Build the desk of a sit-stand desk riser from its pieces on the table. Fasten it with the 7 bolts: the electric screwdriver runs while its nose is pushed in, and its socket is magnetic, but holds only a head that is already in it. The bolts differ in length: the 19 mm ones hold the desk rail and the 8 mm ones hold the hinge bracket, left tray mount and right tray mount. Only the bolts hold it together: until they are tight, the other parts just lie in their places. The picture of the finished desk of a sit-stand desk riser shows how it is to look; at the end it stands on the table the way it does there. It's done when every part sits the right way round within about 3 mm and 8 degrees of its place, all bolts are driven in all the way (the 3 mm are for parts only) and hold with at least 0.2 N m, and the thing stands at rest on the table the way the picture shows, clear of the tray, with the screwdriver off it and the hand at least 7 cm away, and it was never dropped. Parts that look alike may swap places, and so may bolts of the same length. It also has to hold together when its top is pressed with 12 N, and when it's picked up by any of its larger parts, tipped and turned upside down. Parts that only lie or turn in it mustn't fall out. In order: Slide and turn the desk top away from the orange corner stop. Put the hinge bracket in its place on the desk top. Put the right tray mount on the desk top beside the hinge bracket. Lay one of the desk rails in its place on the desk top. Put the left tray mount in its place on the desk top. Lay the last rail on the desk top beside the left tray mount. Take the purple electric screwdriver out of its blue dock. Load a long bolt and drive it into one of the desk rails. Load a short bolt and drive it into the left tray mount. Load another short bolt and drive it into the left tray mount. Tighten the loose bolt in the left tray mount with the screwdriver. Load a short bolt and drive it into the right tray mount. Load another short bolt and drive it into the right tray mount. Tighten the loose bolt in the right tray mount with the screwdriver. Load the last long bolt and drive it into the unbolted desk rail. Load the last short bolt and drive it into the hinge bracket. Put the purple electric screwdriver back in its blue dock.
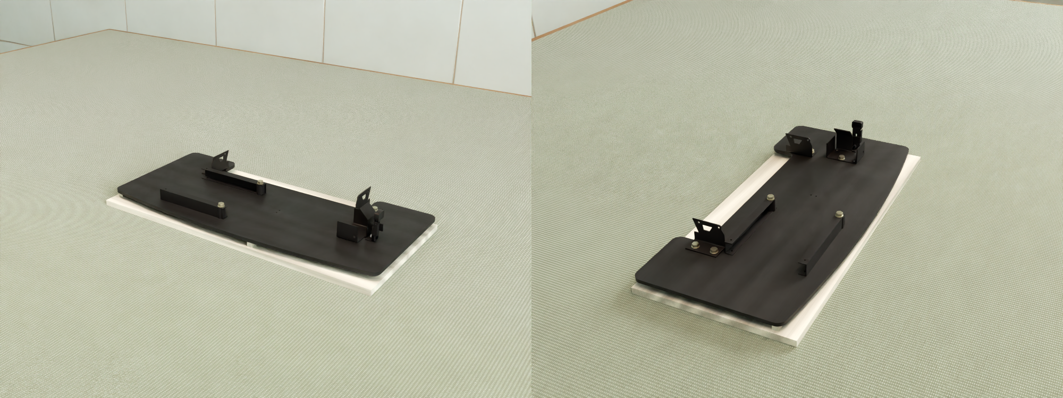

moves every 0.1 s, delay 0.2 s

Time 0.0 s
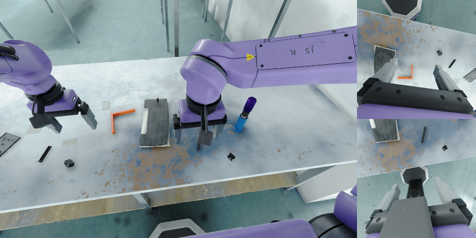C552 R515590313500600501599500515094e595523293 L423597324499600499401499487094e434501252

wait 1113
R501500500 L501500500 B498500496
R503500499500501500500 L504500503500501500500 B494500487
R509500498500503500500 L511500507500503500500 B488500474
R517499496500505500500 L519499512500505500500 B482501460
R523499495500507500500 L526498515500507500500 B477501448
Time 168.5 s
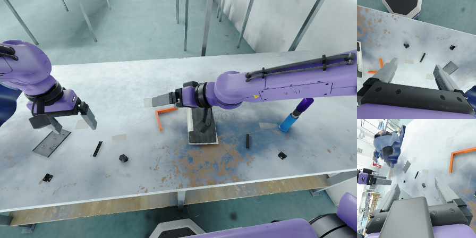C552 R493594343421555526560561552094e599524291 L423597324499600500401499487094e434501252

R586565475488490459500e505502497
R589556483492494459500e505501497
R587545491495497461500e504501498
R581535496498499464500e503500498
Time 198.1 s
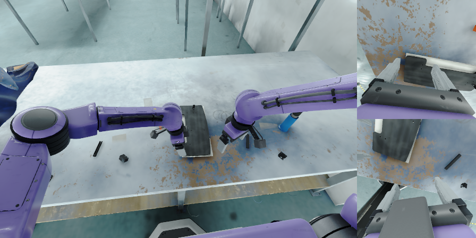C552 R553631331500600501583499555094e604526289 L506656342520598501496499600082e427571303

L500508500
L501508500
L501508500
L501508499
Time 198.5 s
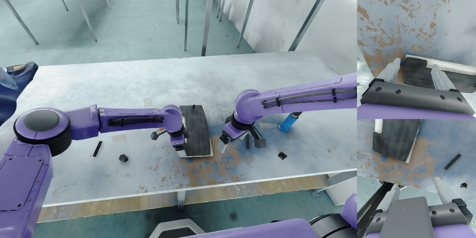C552 R553631331500600501583499555094e604526289 L506658342520598501496499600082e427572303

L501508499
L501508500
L501508500
L501508500
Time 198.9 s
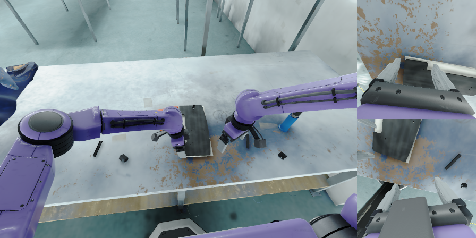C552 R553631331500600501583499555094e604526289 L507661342520598501496499600082e428573303

L502508500
L502508500
L502507500
hold
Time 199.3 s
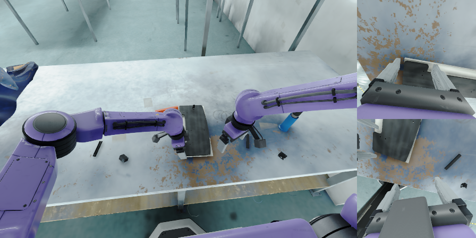C552 R553631331500600501583499555094e604526289 L507663342520598501496499600082e429575304

hold
hold
hold
hold
hold
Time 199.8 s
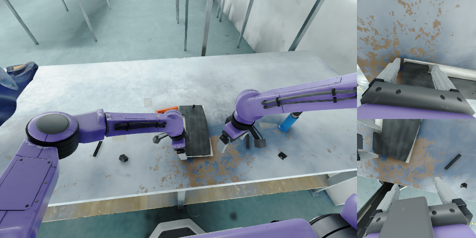C552 R553631331500600501583499555094e604526289 L508665342520598501496499600082e430576304

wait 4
L499500500500500500460
L499500500500500500460
L500500500500500500460
L501500499500501500490
L501500500500501500490
L501500500500501500490
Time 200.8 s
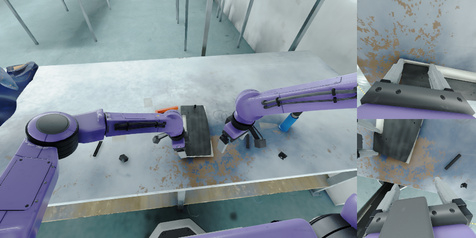C552 R553631331500600501583499555094e604526289 L507665342520598501496499600065e430576304

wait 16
L499500500501501500500
L494500500501506500500
L488500500501512500500e489506498
L481500500500518500500
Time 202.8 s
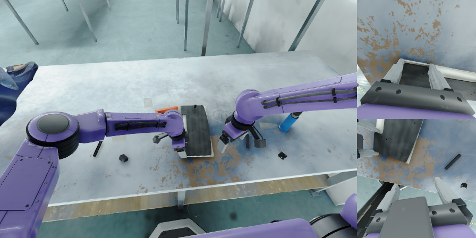C552 R553631331500600501583499555094e604526289 L507665342520598501497499600065e430576304

L476500501500522500500
L473499501500525500500
L473499501500526500500
L473499501500526500500
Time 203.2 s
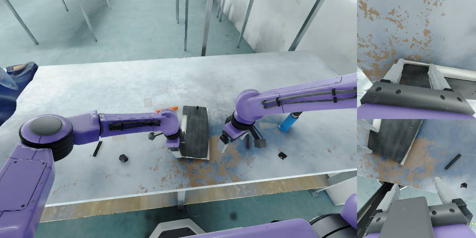C552 R553631331500600501583499555094e604526289 L503665342520598499511499599065e426577303

L473500501500526500500e484507495
L472500501500526500500
L472500501500525500500
L473500501500526500500
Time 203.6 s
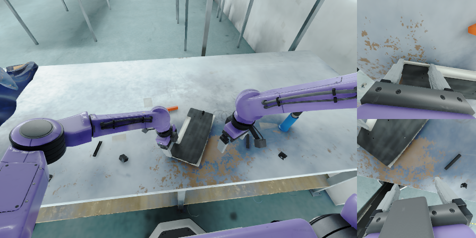C552 R553631331500600501583499555094e604526289 L494664342519598492542499591065e420578301

L473500501501526500500
L473500501501525500500e489505495
L472500501501525500500
L472500500500526500500
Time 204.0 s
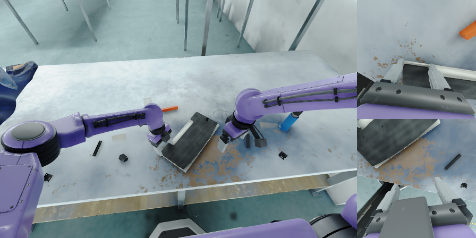C552 R553630331500600501583499555094e604526288 L487664343517598488562499579065e416579300

L472500500500526500500
L472500500500525501500
L473500500500526500500
L475499500500523500500e491504495
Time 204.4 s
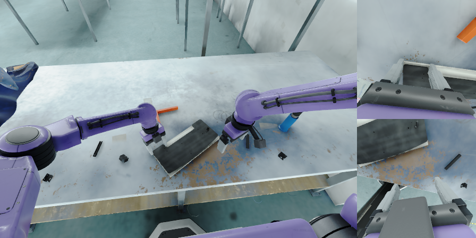C552 R553631331500600501583499555094e604526289 L478665343513598484581499559065e413582298

L479499500500520500500
L487499500500513500500
L493500500
hold
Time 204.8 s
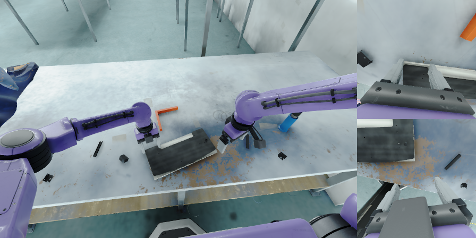C552 R553632331500600501583499555094e604526289 L470666343508598481594499535065e410583297

hold
hold
hold
hold
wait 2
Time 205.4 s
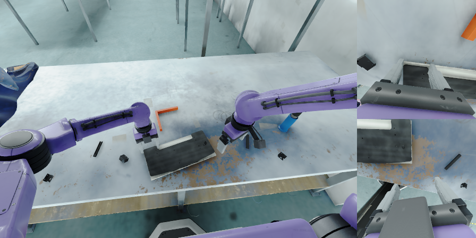C552 R553632331500600501583499555094e603526289 L469666343507598481595499532065e410583296

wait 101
L500499501
L499499502500498500500
L499499504500495500500
L498500504500493500500
L498500504500493500500
hold
hold
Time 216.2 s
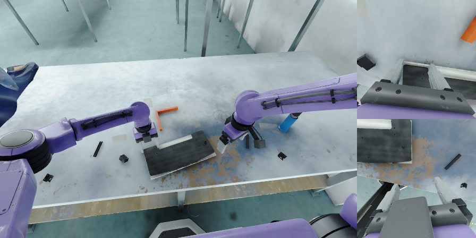C552 R553632331500600501583499555094e603526289 L468666344508598481594499535065e410583297

hold
L500500501
hold
hold
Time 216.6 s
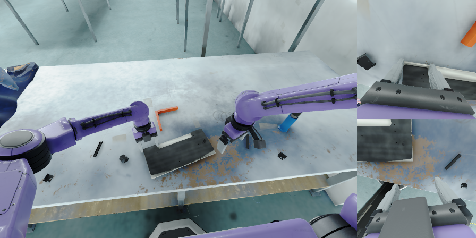C552 R553632331500600501583499555094e603526289 L468666344508598481593499538064e410583297

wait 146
L500500500500498500515
hold
hold
hold
hold
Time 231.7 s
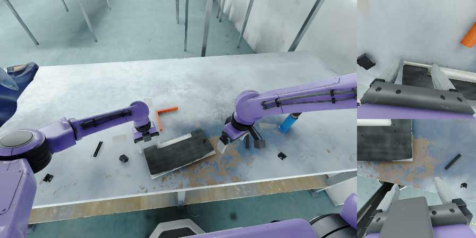C552 R553632331500600501583499555094e603526289 L468666344509598481592499539079e410583297

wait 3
L500497501
L499489502
L498478504
L498464503500501500500e493483499
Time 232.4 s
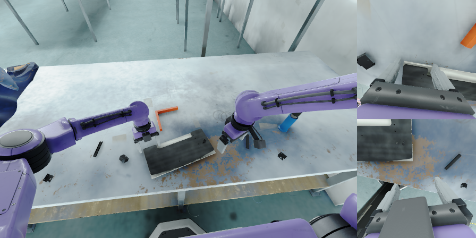C552 R553632331500600501583499555094e603526289 L468665344509598482592499539079e410583297

L496455501501504500463
L488457494503514500500
L477466487505525500500
L468481481507535500500e465493479
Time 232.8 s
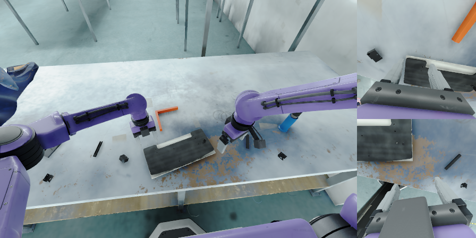C552 R553632331500600501583499555094e603526289 L467655345509598482593499538049e408578296

Re500501499 L463493478508541499500
L460501477509543499500
L460504478509544499500e461507467
Re499499501 L462506478509543499500
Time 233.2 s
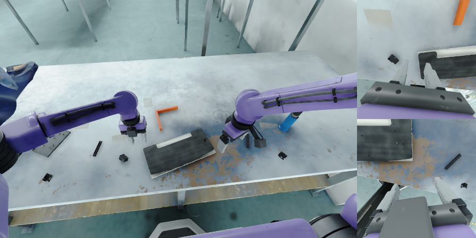C552 R553631331500600501583499555094e604526289 L458648340504599488600497502042e398573291

L465508479508541499500e467511465
Re499496503 L471514482507535500500
L477522485505527500500e482515475
L487526491503517500500
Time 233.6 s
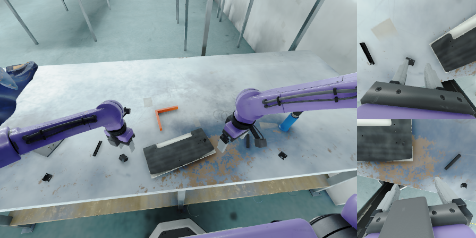C552 R553630331500600501583499555094e604526288 L446649333502600497590497457042e387575280

L494526495
L498518498
hold
hold
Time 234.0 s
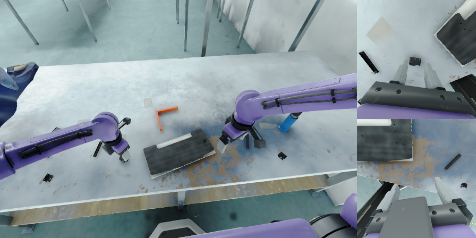C552 R553632331500600501583499555094e604526289 L442658330501600500581499441042e382580274

hold
L500500500
hold
hold
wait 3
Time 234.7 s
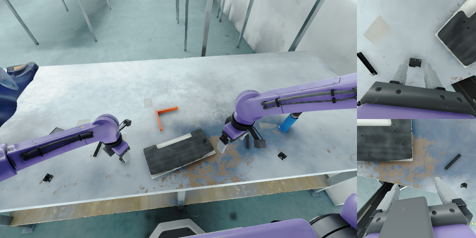C552 R553632331500600501583499555094e604526289 L442659329501600500581499441042e382581274

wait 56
L500501500
L500503500500501500500
L499505501
L499506501
L498507502
L498507501
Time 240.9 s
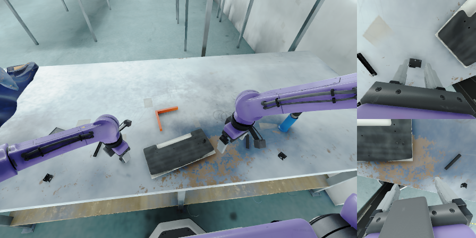C552 R553632331500600501583499555094e604526289 L442660330501600500580499440042e382581274

L499507501
L499508501
L500508500500501500500
L500508500
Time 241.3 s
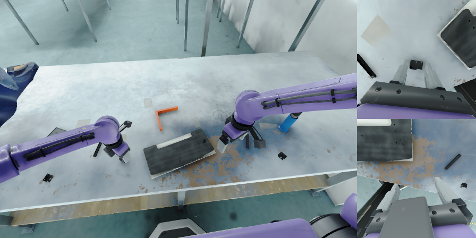C552 R553632331500600501583499555094e604526289 L441662330501600500580499440042e383582275

L500507500
hold
hold
hold
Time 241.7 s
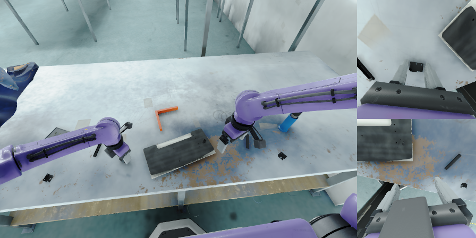C552 R553632331500600501583499555094e604526289 L441665330501600500579499439042e383583275

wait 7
L500500500500500500460
L500500500500500500460
L500500500500500500460
hold
hold
L500500500500500500490
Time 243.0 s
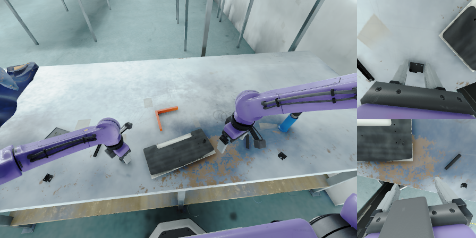C552 R553632331500600501583499555094e604526289 L441665330501600500580499439035e383583275

L500500500500500500490
L500500500500500500490
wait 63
R499500500499501500460 L500498500
R494500498497505502460 L500491500
R486500495494511505460 L500481499e497495497
R476500492489519509472 L500469499499498500500
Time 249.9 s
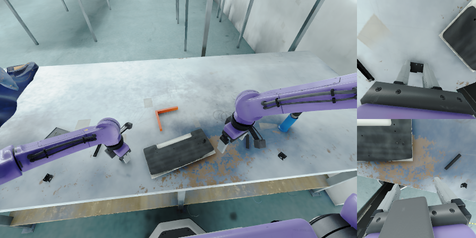C552 R553632331500600501583499555091e604526289 L441665330501600500580499439032e383583275

R467499490485526513500e500512511 L502460498497496499500
R460499489482531516500 L505460497491489497500
R457498490480534517500 L508466496484482496500
R456498490479535518500 L512476494478476494500
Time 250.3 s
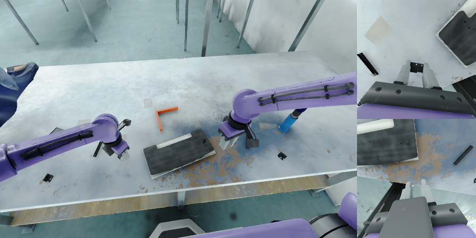C552 R547632329492599492591510541026e603528292 L441658330501600499580499441032e382581274

R455498490479536518500 L514483494474472493500
R455497490479536518500e510522508 L515488494473470493500
R455497490479536518500 L516489494473469492500
R455496491479536518500 L516489495473469492500
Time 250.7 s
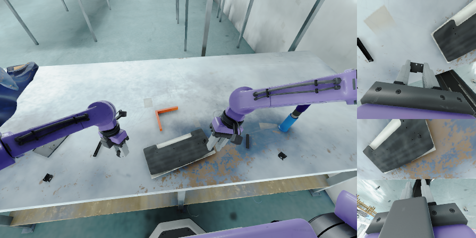C552 R534632326469593479595532501026e603532295 L444648328509598481591484462032e384576278

R455496492479536518500 L516489495473469492500
R455495493479536518500 L517488496472469492500e508505508
R456496494479536518500 L517488496472469492500
R456496495479537518500 L517488497473469492500
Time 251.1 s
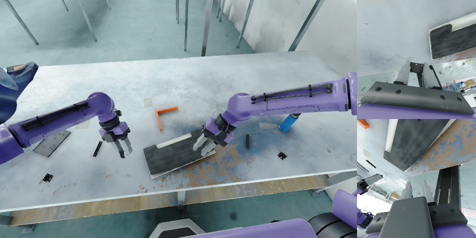C552 R520631323444579476580544458026e606539298 L449645327527588460596471500032e388575282

R457496495479537518500 L517488497473469492500
R457495495479537518500 L517489498473469493500
R458494495479536518500 L517489499473469492500
R459495496480536518500 L516488500473470492500
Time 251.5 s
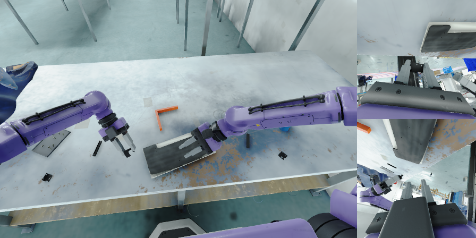C552 R506629320423562486548542423026e609547299 L454640326549571449586469540032e389576283

R461497497480535517500 L516488501473470492500
R463498498480535517500 L515489501474471493500
R465499499480535516500e498586494 L513490502476472493500e488511484
R466499502482532515500 L510491502480477494500
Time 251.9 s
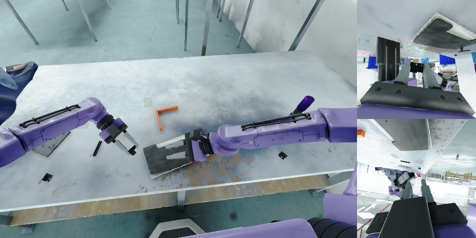C552 R494628318412547503513530406026e612564301 L459637326568554451568478570032e388578281

R465500504485528513500 L508493502484482495500
R467503507491519510500 L505496501490489497500
R471505508495511506500
R481504507
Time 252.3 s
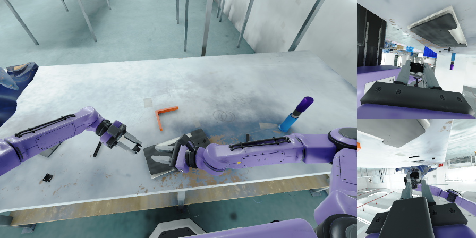C552 R480629318411535528473507404026e609589301 L463635327585536462542496591032e385582277

hold
hold
hold
hold
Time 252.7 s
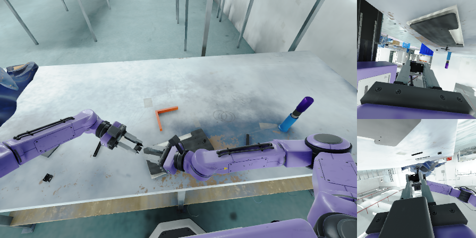C552 R473630320412532535463501407026e603597303 L464635327588533465537499593032e384583276

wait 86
R499500500
R497502501500501501500
R496503502
R495504503500501502500
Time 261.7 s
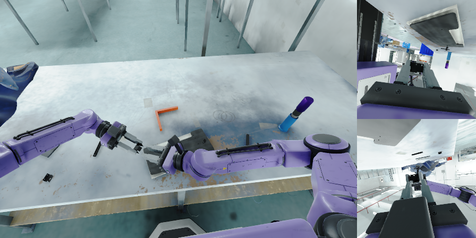C552 R473630320412532535463501407026e603597304 L464635327588533465537499593032e384583276

R495504503500501502500
R494504503
R493503503
R493502503
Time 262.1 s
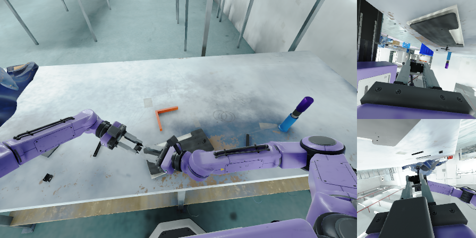C552 R471631321412530536462500407026e601599303 L464635327588533465537499593032e384583276

R493502504
R493502504
R493502503
R493502503
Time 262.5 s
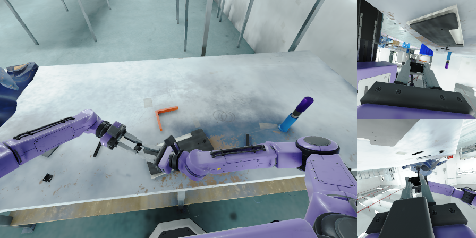C552 R469632322412530536462500408026e599601304 L464635327588533465537499593032e384583276

R493502502
R494502501
hold
hold
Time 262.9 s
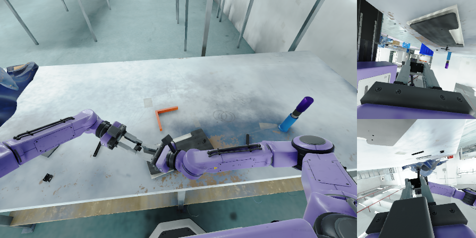C552 R466633323412530536462500408026e597601305 L464635327588533465537499593032e384583276

hold
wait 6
R500500500500500500474
hold
hold
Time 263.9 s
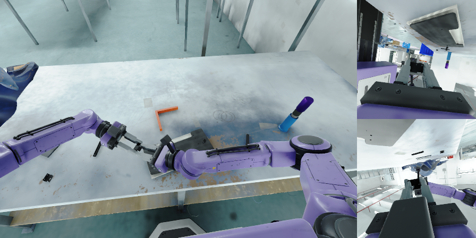C552 R466633323412530536462500408026e596602305 L464635327588533465537499593032e384583276

hold
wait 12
L500500500500500500514
L500500500500500500510
L500500500
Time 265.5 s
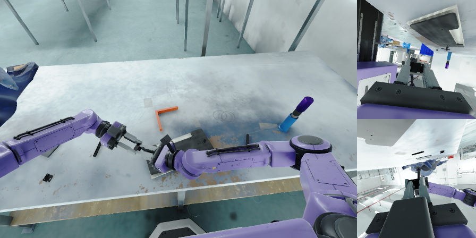C552 R466633323412530537462500408016e596602305 L463635327588533465537499593032e384583276

hold
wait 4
L496499501
L490496504
L482493507
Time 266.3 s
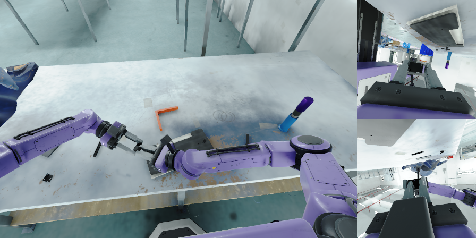C552 R466633323412530536462500408016e596602305 L463635327588533465537499593042e384583276

L475490511
L472490512
L474491511
L480493508
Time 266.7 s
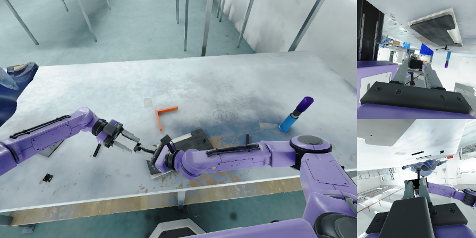C552 R466633323412530536462500408016e596602305 L459633329588533465537499593042e384582276

hold
L495498502
hold
hold
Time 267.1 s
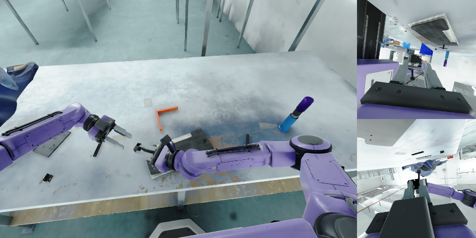C552 R466633323412530536462500408016e596602305 L452631332588533465537499593042e383581276

hold
L500500500
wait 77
R503500502498503500500 L495501499500499502497
R509501505494507500500 L487504497501499505500
R516502509489514500500 L473508493503498510500
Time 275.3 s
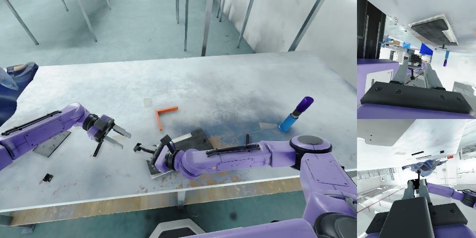C552 R466633323412530536462500408016e596602305 L452631332588533465537499593042e384581276

R524503514483522500500 L459512490505497515500
R530505517478528500500 L448515486506496520500
R534506519475532500500 L440517484506496523500
R537506520474533500500 L436517482507496525500e479487462
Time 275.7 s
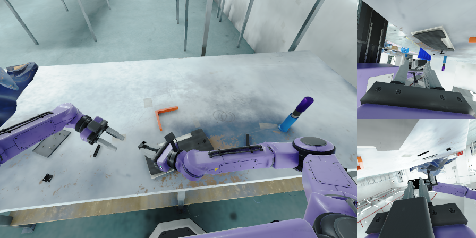C552 R471634326418535546448489415016e598602304 L443633330584543468535500594039e381578272

R538507519473534500500 L434518483507496526500
R538507519473534500500 L433518482507496526500
R538507518473534499500 L433517482507496526500
R539507517473535499500 L433516482507496526500
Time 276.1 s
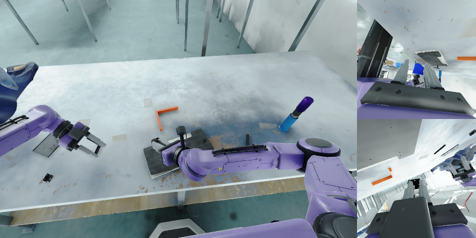C552 R480635332434547558426471440016e600602303 L426638325573563475531502595039e374574261

R539507517472535499500 L433516483507496526500
R540507516472535499500 L433516483506496527500
R539507515472534499500 L433515484506495527500
R538507514472534499500 L432514484507496526500
